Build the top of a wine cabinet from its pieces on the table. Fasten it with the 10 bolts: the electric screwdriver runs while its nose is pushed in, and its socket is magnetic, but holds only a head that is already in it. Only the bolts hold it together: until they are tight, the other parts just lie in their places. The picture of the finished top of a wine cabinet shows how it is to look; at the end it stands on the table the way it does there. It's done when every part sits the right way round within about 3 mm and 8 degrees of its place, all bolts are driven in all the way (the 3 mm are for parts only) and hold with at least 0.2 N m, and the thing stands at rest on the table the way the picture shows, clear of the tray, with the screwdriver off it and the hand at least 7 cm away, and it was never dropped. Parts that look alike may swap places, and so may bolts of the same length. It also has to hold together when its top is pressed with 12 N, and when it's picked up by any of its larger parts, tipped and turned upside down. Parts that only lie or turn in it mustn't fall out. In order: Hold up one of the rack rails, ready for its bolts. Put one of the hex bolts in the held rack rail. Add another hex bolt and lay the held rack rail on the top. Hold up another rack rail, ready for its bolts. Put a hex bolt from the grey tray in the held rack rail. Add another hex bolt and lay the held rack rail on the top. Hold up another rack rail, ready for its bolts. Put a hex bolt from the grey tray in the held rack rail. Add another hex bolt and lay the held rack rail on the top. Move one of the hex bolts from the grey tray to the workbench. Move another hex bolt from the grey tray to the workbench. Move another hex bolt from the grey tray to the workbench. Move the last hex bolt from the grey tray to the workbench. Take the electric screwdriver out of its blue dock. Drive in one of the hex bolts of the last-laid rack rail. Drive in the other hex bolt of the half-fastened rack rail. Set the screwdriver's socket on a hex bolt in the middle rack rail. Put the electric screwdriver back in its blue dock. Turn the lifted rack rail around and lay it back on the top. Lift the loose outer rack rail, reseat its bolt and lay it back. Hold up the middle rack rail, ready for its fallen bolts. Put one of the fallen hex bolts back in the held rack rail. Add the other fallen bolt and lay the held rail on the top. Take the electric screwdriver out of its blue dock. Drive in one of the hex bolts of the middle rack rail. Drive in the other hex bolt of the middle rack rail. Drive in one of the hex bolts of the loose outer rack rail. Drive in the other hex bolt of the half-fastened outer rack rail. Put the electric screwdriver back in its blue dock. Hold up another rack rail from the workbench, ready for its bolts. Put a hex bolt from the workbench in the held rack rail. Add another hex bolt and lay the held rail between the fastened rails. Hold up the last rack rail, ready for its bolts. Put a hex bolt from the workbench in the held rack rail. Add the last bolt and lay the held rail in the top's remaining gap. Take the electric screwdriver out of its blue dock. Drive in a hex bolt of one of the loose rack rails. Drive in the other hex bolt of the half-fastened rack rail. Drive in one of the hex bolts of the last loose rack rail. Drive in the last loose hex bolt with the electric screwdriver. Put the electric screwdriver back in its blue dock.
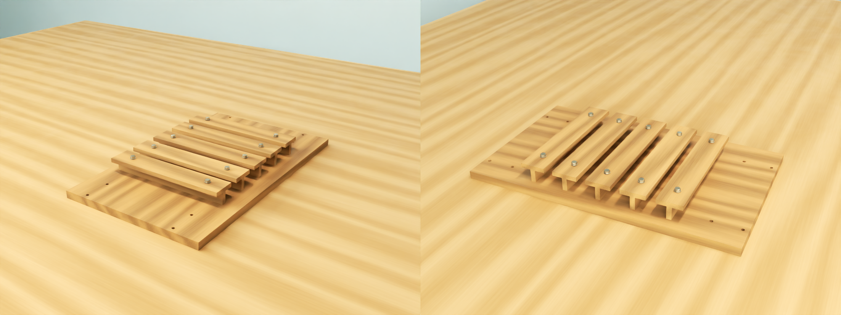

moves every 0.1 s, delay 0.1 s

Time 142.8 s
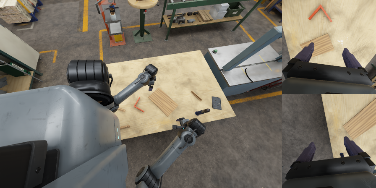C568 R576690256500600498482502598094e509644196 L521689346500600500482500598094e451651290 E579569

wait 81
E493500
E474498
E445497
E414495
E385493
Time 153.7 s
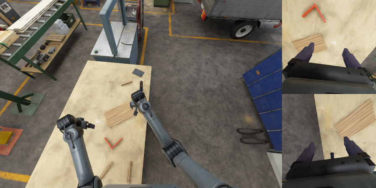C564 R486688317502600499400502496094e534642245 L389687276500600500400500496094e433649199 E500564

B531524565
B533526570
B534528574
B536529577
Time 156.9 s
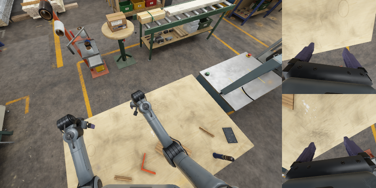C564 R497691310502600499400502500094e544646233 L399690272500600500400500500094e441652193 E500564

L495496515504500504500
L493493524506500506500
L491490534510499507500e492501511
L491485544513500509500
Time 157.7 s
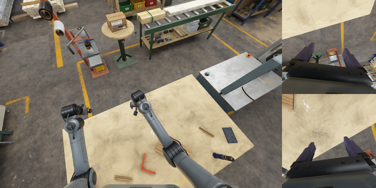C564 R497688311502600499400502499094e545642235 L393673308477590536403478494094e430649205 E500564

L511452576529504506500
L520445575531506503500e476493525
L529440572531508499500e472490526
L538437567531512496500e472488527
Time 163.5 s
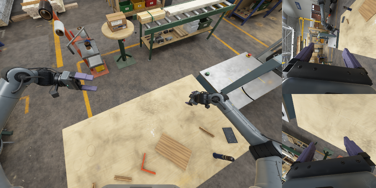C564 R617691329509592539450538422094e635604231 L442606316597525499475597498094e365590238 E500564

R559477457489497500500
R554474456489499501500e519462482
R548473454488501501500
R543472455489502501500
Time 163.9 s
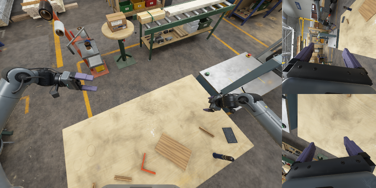C564 R642678313507597524454524415094e645584225 L442603316597525501475597498094e366587237 E500564

R536473457491502502500
R531474460492503503500
R526475464492504503500
R521478468493504502500
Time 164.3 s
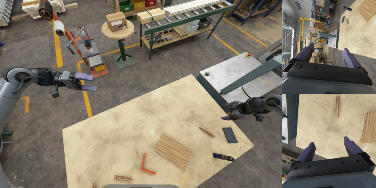C564 R658669291505599510449511415094e647575214 L442606316597525499475597498094e365591238 E500564

R516481472495504502500
R513484476496503502500
R509487482497502501500
R505491488498502501500
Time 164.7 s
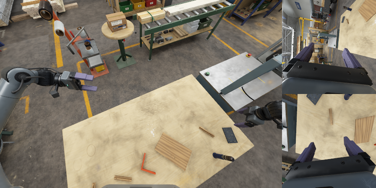C564 R665661279502600503444503417094e648567209 L442606316597525499475597498094e365591238 E500564

R503496493
R501499498499500500500
R500500500
hold
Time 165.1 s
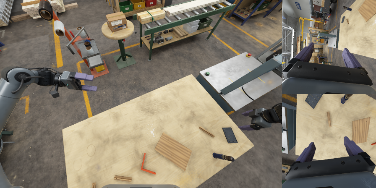C564 R666659276502600501443502418094e648567209 L442606316597525499475597498094e365591238 E500564

hold
hold
R500502500 L500502500
R500505500e500507500 L500505500e500507499
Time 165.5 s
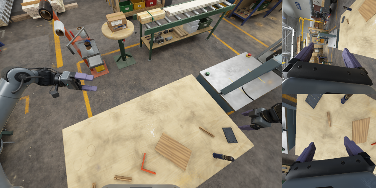C564 R666659276502600501443502418094e648567209 L442606316597525499475597498094e365591238 E500564

R500509500 L500509500
R500512499e500514499 L500512500e500514499
R500515500e500518499 L500515500e500518499
R499520500e500522500 L500520499e500522499
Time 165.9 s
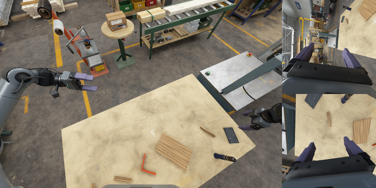C564 R667662280502600501444502417094e650570212 L442609317597525500475597498094e367594238 E500564

R500522500e500522500 L500521500e500522499
R500524501e500525500 L500525500e500525500
R500527500e500528500 L500528500e500528500
R500530500e500530500 L500530500e500531500
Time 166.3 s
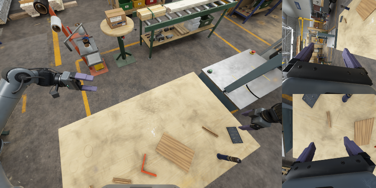C564 R667662277502600501444502417094e649570209 L442609315597525500475597498094e367594237 E500564

R500533500e500533500 L500531500e499534499
R500536501e500537500 L500534500e498536499
R500540501e500541500 L500536501e496538499
R499546501e500547501 L500537501e494540499
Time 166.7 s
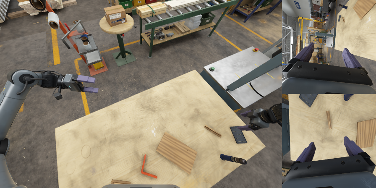C564 R669666278502600501443502418094e650574210 L444616317597525500475597498094e369600239 E500564

R498550502e500552502 L500537500e492542498
R498554503e500557502 L500538500e490544498
R498554503e500561503 L500538501e488546498
R498551502e500565502 L500537501e486547498
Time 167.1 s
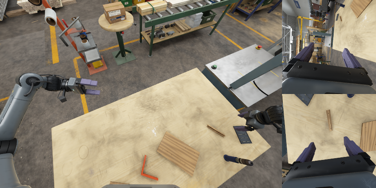C564 R663670279503600504443504418094e644571211 L438618318597524501476597498094e366600241 E500564

R500541502e500568502 L500537501e483548498
R501537502e500573502 L500536502e481549498
R501535503e500578502 L500534502e478549498
R501533503e500582502 L499531501e476549497
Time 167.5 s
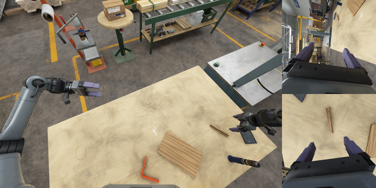C564 R664680278503600506444506417094e647575210 L440628315597524502476597498094e371608237 E500564

R501532504e500585501 L500530501e474549497
R501529504e500587501 L500528502e473547498
R501526505e500587500 L500524502e471545498
R501524505e500587499 L500521502e471543497
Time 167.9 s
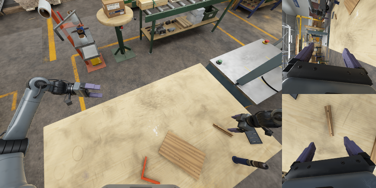C564 R664683273503600506443507418094e646576206 L440632312597525502475597498094e372611235 E500564

R501528505e500589501 L500520502e468543497
R498538504e500598499 L500518502499503500500e465544497
R490543496e501600492 L499512503e464541498
R487544482e502593483 L499506502e465535498
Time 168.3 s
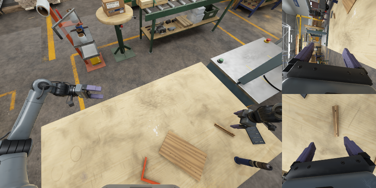C564 R666676285510599506449510415094e644574216 L439632317597524502476597498094e371611240 E500564

R490540471e503582475 L500504502e467529498
Re504568469 Le470523498
Re505552465 L499499501e473519498
Re505536464 Le477516498
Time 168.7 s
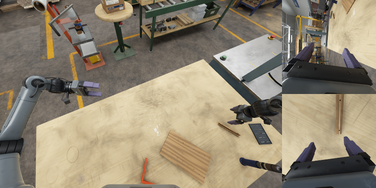C564 R661674287507600505452508413094e645577217 L440621314597525502475597498094e368603237 E500564

Le481513498
Le484510499
R512478471
L500500501
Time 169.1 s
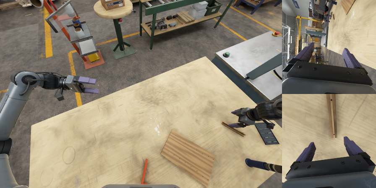C564 R662668282502600502445503416094e645575214 L440609319597525499475597498094e365593242 E500564

hold
hold
hold
Re500505500
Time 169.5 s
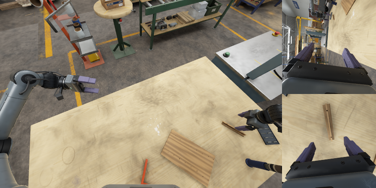C564 R664662278502600501443501418094e645573211 L440609319597525499475597498094e366592242 E500564

hold
hold
Re500505499 Le500504501
hold
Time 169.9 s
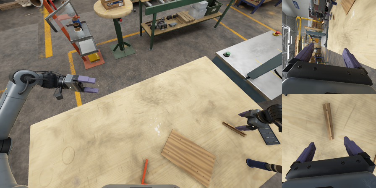C564 R664663278502600501443502418094e645577209 L440610317597525499475597498094e365595240 E500564

Re500506499
hold
hold
Le499505501
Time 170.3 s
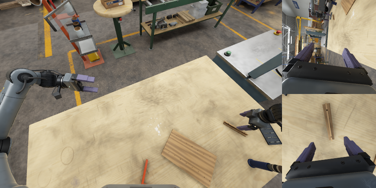C564 R664661278502600501443502418094e645576209 L440608317597525500475597498094e365594240 E500564

Re501501500
hold
Le500504501
Re501500500
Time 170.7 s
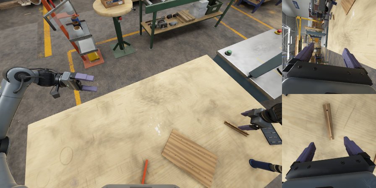C564 R662656273502600501443502418094e644572204 L438603314597525499475597498094e363591237 E500564

hold
Le499504501
Re501501500
Le499505501
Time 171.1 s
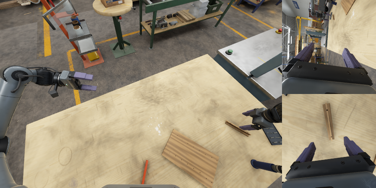C565 R665657275502600501442501418094e646573206 L441604316597525499475597498094e365594240 E500564

Re500497500
Le500505501
Re500497500
Le500505501
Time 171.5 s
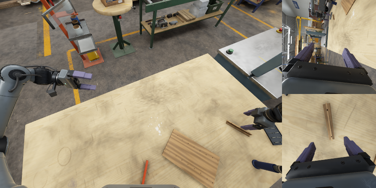C564 R665658277502600500444501417094e648574208 L441605315597525500475597498094e367596239 E500564

R500500501
hold
R500500501501500500500
hold
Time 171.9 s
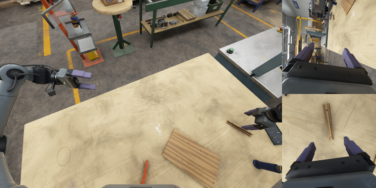C564 R665654275502600501442502418094e646572206 L441601316597525499475597498094e366593240 E500564

hold
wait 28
R500500500500500500460 L500500500500500500460
R501503499500500500460 L500500500500500500460
R501508498500500500460 L500500500500500500460
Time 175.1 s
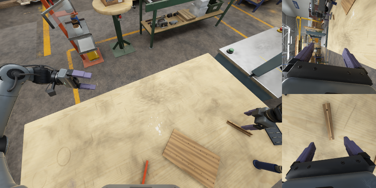C564 R665655275502600501442502418094e646572206 L441601316597525499475597498094e366593240 E500564

R501516495500501500500
R501524494 L500500500500500500462
R500530494
R500532495
